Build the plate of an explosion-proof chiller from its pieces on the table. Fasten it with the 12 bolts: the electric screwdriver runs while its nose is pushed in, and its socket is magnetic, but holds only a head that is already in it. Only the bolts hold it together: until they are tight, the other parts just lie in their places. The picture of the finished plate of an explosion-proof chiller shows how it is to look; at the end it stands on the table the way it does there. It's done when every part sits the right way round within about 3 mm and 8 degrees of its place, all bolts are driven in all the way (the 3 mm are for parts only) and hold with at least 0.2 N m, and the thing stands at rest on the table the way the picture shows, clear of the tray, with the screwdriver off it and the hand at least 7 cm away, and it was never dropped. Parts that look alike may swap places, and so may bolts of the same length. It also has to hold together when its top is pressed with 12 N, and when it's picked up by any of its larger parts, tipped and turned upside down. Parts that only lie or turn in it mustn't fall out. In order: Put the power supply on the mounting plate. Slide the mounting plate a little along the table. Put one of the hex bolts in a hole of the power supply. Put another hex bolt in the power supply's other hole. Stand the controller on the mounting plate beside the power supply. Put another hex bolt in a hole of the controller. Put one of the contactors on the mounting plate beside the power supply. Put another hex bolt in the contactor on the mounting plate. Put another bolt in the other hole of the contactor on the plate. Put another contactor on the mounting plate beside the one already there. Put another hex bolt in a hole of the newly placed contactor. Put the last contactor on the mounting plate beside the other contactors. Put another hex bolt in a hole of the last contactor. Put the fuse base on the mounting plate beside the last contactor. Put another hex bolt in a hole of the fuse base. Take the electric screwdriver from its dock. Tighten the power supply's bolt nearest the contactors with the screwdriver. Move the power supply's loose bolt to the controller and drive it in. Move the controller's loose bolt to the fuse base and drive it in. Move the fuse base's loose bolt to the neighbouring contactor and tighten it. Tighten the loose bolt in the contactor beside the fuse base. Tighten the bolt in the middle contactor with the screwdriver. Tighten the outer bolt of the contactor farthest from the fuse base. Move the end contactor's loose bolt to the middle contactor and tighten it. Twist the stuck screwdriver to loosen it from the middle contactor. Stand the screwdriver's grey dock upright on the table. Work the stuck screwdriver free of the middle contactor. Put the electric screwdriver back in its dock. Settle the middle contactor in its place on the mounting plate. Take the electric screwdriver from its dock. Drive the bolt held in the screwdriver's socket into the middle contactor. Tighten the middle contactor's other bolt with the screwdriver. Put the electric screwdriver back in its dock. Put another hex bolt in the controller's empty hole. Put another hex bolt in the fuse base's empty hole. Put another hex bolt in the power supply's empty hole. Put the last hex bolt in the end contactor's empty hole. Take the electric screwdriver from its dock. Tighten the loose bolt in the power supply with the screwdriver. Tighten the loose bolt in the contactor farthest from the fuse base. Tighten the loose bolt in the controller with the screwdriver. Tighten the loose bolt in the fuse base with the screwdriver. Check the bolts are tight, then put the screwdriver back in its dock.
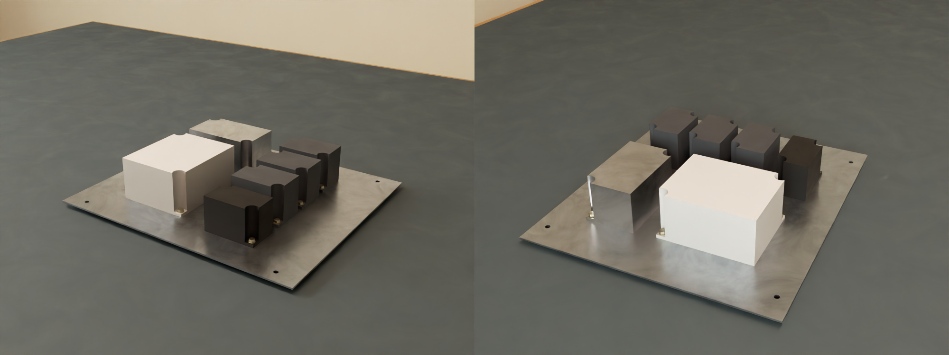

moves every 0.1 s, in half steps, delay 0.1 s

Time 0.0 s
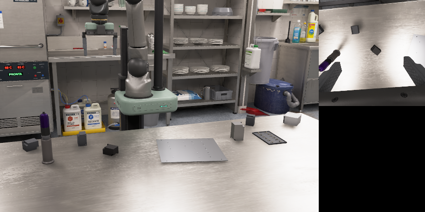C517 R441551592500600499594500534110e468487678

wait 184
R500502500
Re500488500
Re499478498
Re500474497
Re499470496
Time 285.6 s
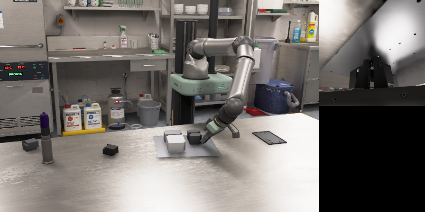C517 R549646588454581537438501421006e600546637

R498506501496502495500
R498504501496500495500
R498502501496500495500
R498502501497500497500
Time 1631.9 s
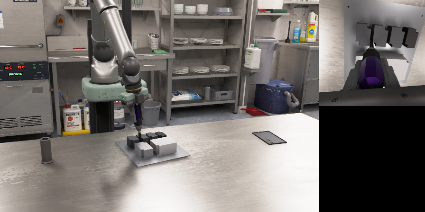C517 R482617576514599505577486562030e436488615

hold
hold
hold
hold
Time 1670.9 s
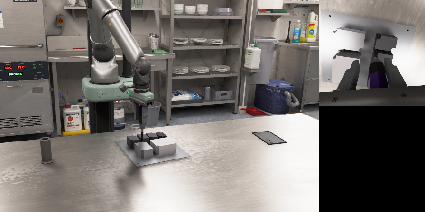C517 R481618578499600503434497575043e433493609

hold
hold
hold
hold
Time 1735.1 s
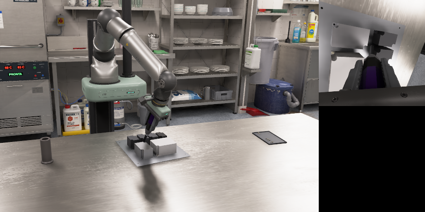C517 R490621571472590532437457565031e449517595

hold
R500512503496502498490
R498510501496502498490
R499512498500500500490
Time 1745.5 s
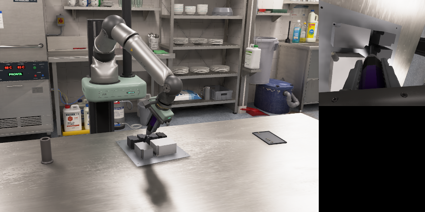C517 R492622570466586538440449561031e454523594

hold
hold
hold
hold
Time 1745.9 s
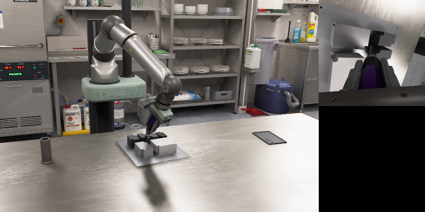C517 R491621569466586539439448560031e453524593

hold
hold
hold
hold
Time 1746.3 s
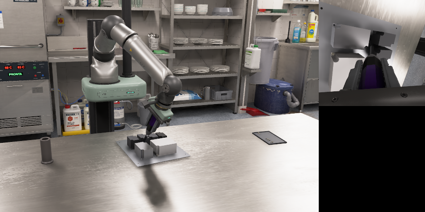C517 R491622569466586538440449561031e453523593

hold
hold
hold
hold
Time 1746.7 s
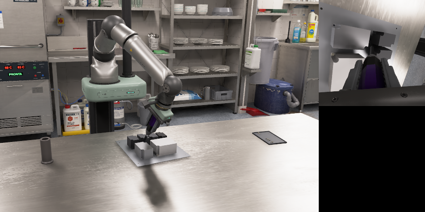C517 R491622569466586538440449561031e453523593

hold
hold
hold
hold
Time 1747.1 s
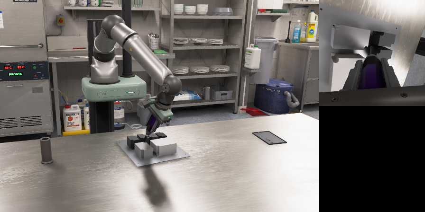C517 R491622569466586538440449562031e453523593

hold
hold
hold
hold
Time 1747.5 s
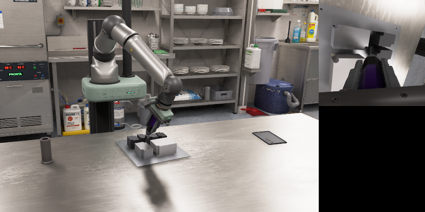C517 R491622569466586538440449562031e454523594

hold
hold
hold
hold
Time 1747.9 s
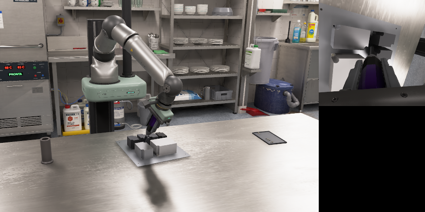C517 R491622569465586538440449561031e454523593

hold
hold
hold
hold
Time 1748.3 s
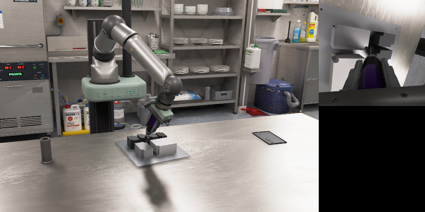C517 R492622569465586538440448561030e454524593

hold
hold
hold
hold
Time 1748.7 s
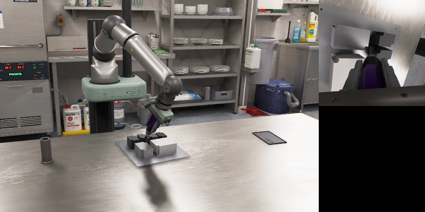C517 R492622569465586538440449561031e454523594

hold
hold
R503504503
R503502503
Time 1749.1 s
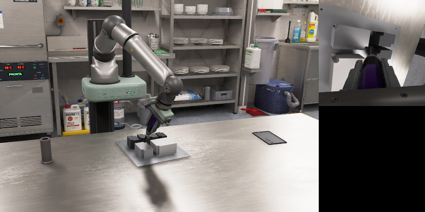C517 R492622569465586538440449562031e454523594

R503500503
R503498503
R503496503
R504494502
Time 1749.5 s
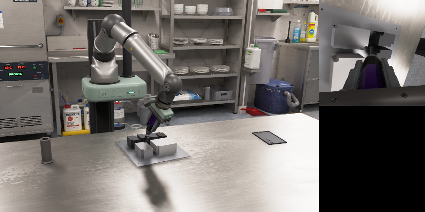C517 R492621569466586537440449562031e454522594

hold
hold
hold
hold
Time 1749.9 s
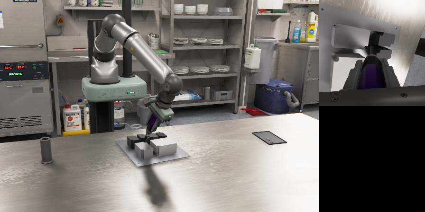C517 R492621569465586537440449562030e454522594

hold
hold
hold
hold
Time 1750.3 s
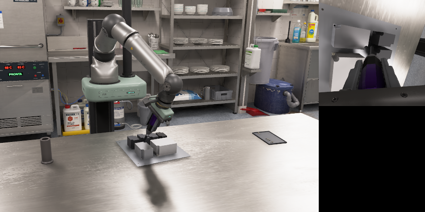C517 R492621569465586537440449562031e454522594

hold
hold
hold
hold
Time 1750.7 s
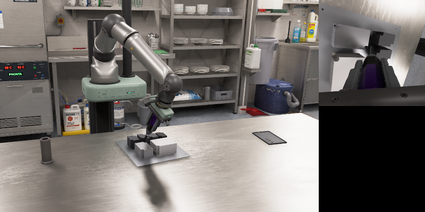C517 R492621569466586537440450562031e454522594

hold
hold
hold
hold
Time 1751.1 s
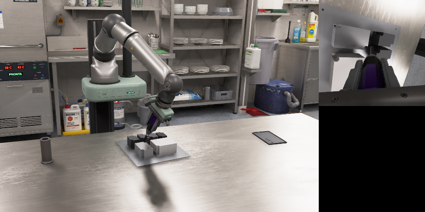C517 R492620569465586537440449562030e454522594

hold
hold
hold
hold
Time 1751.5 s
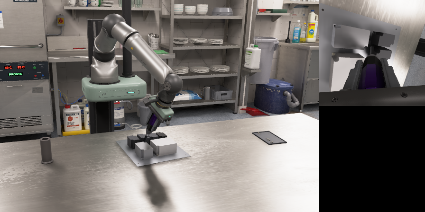C517 R492620569465586537440449562031e454522594

R501500504
R501498504
R503498503
hold
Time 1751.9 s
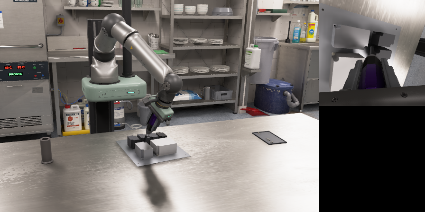C517 R492620569466587536440450562030e453521594

hold
hold
hold
hold
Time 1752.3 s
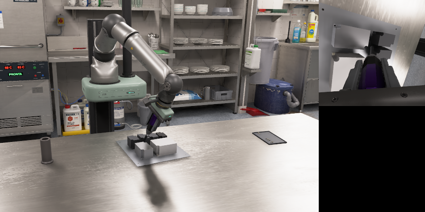C517 R492620569465586537440449562031e454522594

hold
hold
hold
hold
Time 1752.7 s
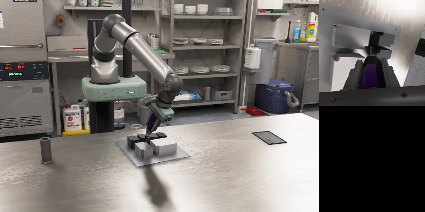C517 R492620569465586537440450562030e454522594

hold
hold
hold
hold
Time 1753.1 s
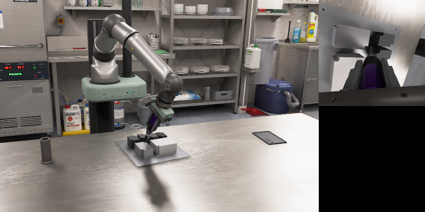C517 R492620569465586537440449562030e454522594

hold
hold
hold
hold
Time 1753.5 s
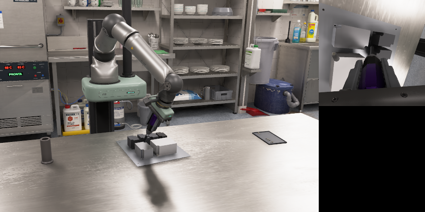C517 R492620569465586537440449562031e454522594

hold
hold
hold
hold
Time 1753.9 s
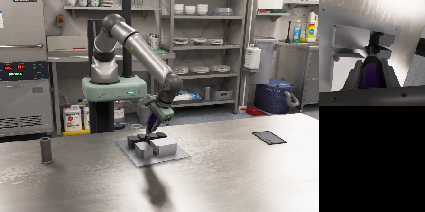C517 R492620569465586537440450562031e454522594

hold
hold
hold
hold
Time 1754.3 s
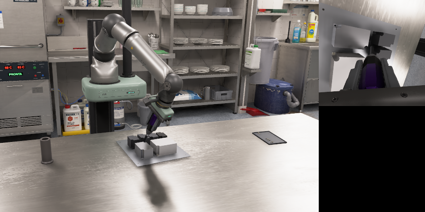C517 R492620569466586537440450562031e454522594

hold
hold
hold
hold
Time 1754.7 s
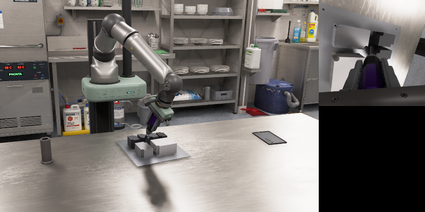C517 R492620569465586537440449562031e454522594

hold
hold
hold
hold
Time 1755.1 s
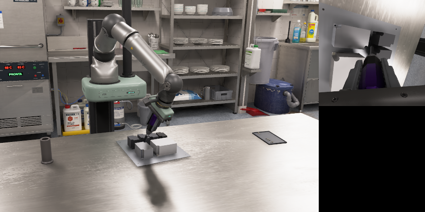C517 R492620569465586537440450562031e454522594

hold
hold
hold
hold
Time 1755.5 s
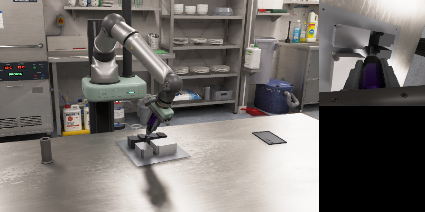C517 R492620569466586537440450562031e453522594

hold
hold
hold
hold
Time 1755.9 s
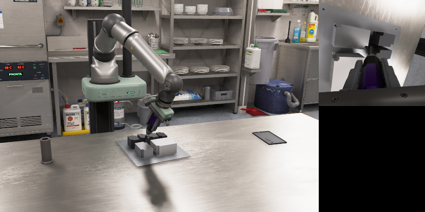C517 R492620569466586537440450562030e454522594

hold
hold
hold
hold
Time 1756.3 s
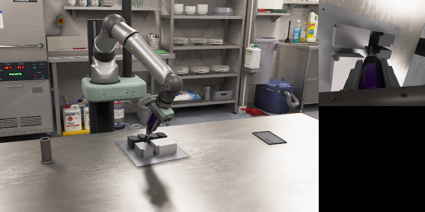C517 R492620569465586537440449562030e454522594

hold
hold
hold
hold
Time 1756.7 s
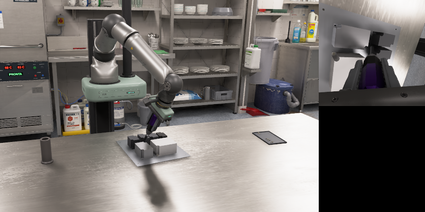C517 R492620569465586537440449562031e454522594

hold
hold
hold
hold
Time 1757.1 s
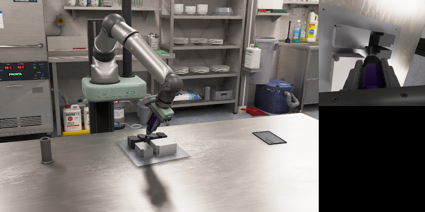C517 R492620569465586537440450562030e454522594

hold
hold
hold
hold
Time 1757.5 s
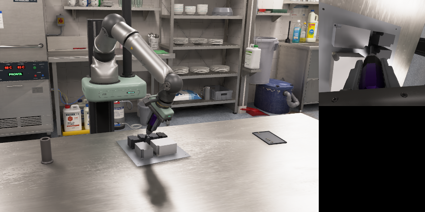C517 R492620569466586537440449562031e454522594

hold
hold
hold
hold
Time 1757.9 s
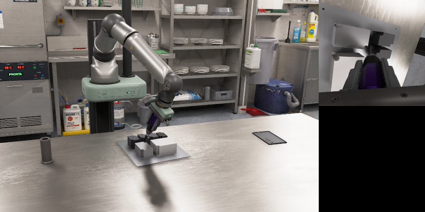C517 R492620569466586537440449562030e453522594

hold
hold
hold
hold
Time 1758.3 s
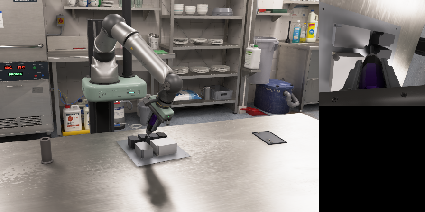C517 R492620569466586537440449562031e454522594

R500502503
R500500503
hold
hold
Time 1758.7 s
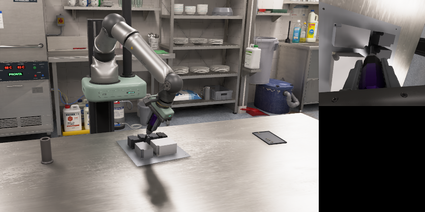C517 R492620569466586537440450562031e454522594

hold
hold
hold
hold
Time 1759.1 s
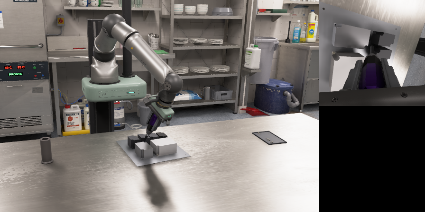C517 R492620569466586537440449562031e454522594

hold
hold
R501504502
R500504500507502502500
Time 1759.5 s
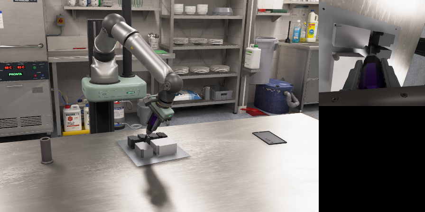C517 R492620569466586537440449562031e454522594

R502504499508502501500
R503506500510502502500
R504506502510504502500
R504508502
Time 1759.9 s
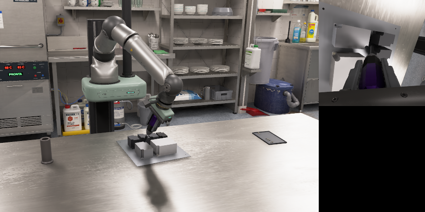C517 R492620568466585541441447561031e454525593

R504508502510502502500
R509508498513504502500
hold
hold
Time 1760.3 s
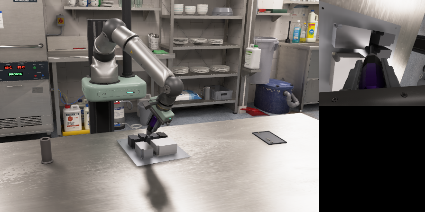C517 R492621568466584543440446559031e454526592

hold
hold
hold
hold
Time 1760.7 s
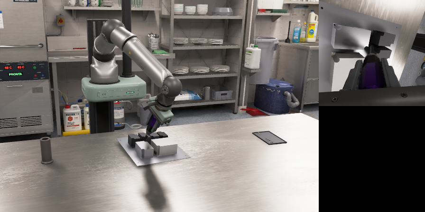C517 R492620567468583545441445559031e454527592

hold
hold
hold
hold
